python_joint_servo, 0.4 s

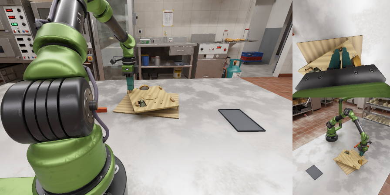R joints -10 45 -26 81 3 68 60, 501 -59 59, 0 0 -100, 99 -17 0, 11. Camera -174 -122 314, 90 -2 -43, -3 -100 -1
arm.servo_j([-0.175, 0.787, -0.451, 1.419, 0.045, 1.193, 1.054])
arm.gripper.move(0.011)

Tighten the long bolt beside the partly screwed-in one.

arm.servo_j([-0.091, 0.772, -0.319, 1.400, -0.060, 1.181, 0.608])
